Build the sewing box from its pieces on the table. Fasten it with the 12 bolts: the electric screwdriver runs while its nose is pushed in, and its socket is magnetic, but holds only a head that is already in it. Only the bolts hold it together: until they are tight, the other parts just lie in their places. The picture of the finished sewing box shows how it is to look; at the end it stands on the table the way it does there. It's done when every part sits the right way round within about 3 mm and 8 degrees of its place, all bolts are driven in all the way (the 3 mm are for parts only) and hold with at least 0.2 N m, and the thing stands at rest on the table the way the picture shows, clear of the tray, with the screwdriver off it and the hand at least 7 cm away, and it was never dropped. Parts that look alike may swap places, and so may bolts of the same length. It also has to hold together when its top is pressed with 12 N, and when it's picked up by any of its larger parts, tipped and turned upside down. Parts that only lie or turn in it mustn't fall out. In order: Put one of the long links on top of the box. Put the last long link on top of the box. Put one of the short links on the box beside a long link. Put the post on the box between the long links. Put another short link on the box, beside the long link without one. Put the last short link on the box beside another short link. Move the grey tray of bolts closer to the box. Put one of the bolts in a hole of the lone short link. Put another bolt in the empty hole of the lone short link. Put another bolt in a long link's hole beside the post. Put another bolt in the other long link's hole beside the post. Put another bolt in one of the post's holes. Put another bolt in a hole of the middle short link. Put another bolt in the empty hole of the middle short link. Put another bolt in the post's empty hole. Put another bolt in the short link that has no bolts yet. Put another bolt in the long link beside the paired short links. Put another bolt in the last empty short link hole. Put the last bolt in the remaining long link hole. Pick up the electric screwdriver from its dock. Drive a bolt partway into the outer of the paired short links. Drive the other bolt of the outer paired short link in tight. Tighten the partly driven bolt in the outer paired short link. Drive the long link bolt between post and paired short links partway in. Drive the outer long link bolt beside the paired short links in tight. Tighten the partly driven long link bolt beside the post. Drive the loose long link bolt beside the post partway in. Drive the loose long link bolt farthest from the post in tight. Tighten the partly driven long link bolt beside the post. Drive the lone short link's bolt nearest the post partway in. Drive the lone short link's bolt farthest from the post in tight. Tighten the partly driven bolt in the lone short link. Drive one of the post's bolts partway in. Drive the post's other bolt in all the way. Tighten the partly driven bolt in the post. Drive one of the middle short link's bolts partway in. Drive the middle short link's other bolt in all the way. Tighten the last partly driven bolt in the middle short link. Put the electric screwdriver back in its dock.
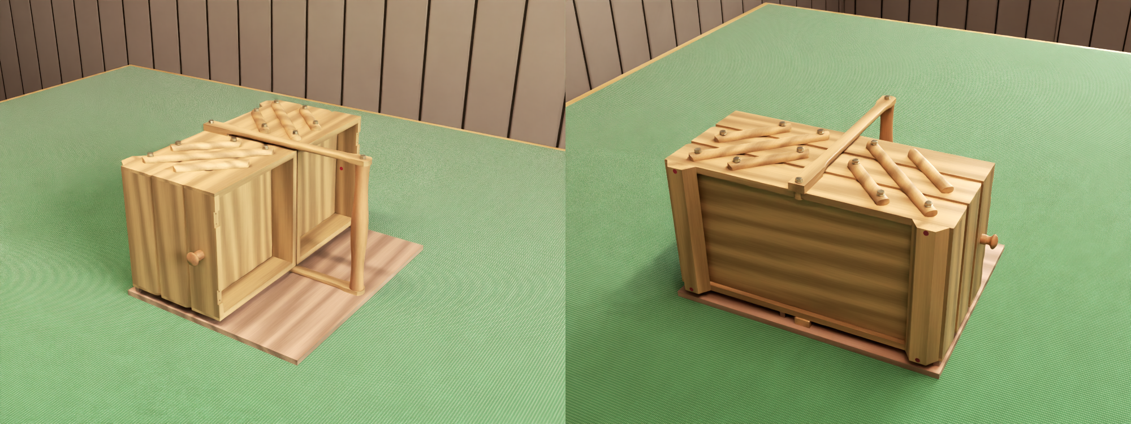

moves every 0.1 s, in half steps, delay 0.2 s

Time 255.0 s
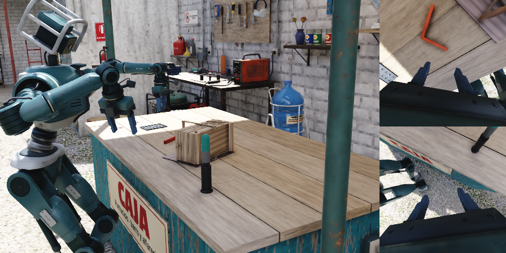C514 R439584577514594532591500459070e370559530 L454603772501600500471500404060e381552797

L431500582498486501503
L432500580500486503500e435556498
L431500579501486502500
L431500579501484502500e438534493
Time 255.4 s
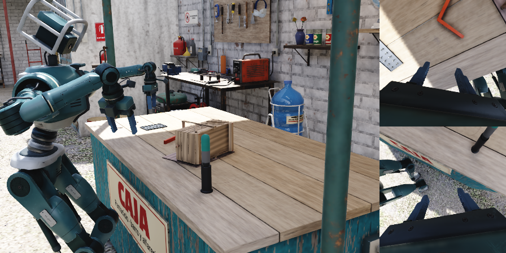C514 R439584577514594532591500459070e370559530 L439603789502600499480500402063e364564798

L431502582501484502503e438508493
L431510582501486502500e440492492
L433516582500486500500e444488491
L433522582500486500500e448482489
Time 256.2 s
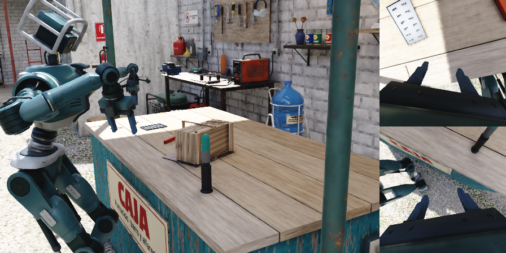C514 R439584577514594532591500459070e370558530 L411609822501600500502500400069e342566794

L437548574501488502503
L435548575503486500500
L435546575502486499500e496510498
L435546575500486500500
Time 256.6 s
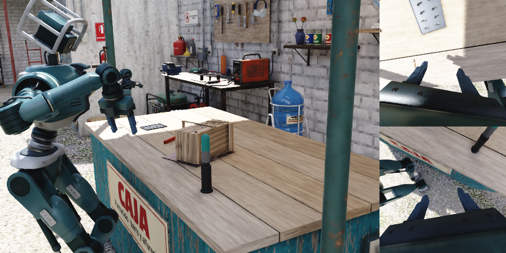C514 R439584577514594532591500459070e370558530 L398619837501600500511500401072e338567793

L440542574500488500503
L446538569503488500500
L452534558503490500500
L468526539500494500500
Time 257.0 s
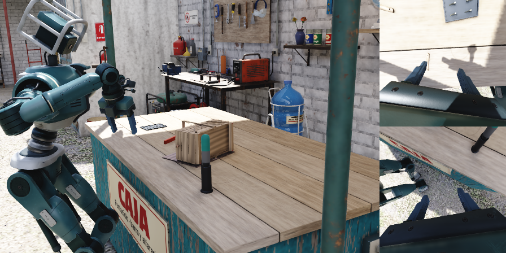C514 R439584577514594532591500459070e370559530 L385628853501600500521499402075e341568794

L483518523500496500500
L494508511e507510502
hold
hold
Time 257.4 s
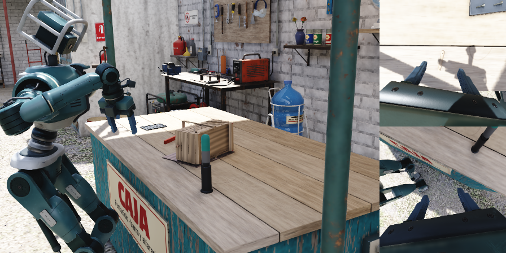C514 R439584577514594532591500459070e370559530 L379633860501600500525500403075e344569795

hold
hold
hold
hold
hold
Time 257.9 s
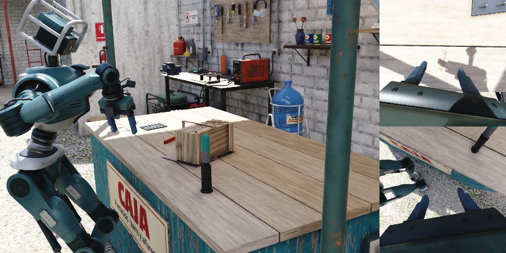C514 R439584577514594532591500459070e371559530 L378633861501600500525500403075e344569795

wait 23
L500502500500500500491
L499510498
L497518500500498500482
L496524498
L496528498500498500484
L496528498
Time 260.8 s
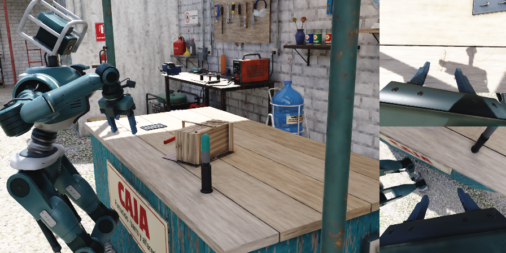C514 R439584577514594532591500459070e371559530 L378635860501600500526500403053e344570794

L496526498500498500487
L495528497
L493532498500498500496
L496532498
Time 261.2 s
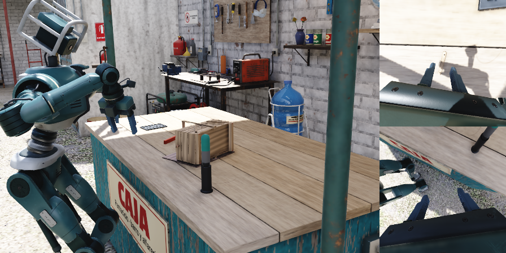C514 R439584577514594532591500459070e371559530 L377641860501600500527500404031e344572794

L498528501
L500524500
L500520500
hold
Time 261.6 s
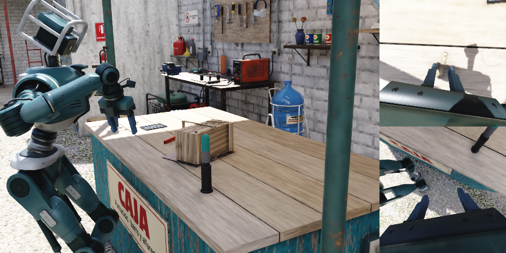C514 R439584577514594532591500459070e371559530 L376648860501600500528500404028e346574794

hold
L500500500500500500472
hold
hold
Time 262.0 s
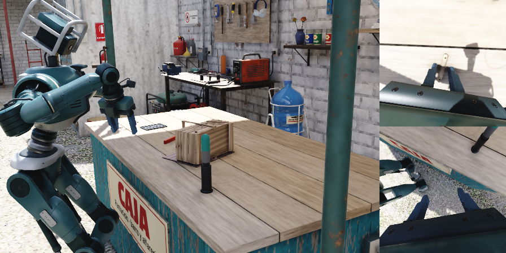C514 R439584577514594532591500459070e371559530 L376649860501600500528500404027e346574794

hold
hold
hold
hold
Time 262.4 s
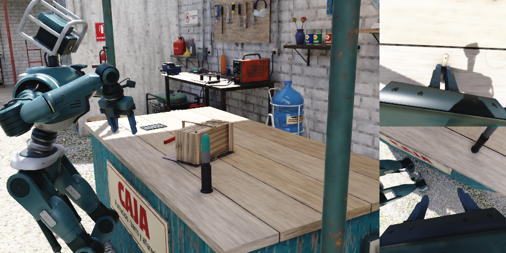C514 R439584577514594532591500459070e371559530 L376650860501600500528500404010e346574794

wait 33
L500498500
L500488500
L503474497
L512458484500496500500e473490494
L525448465500492500500
L539454445500488500500
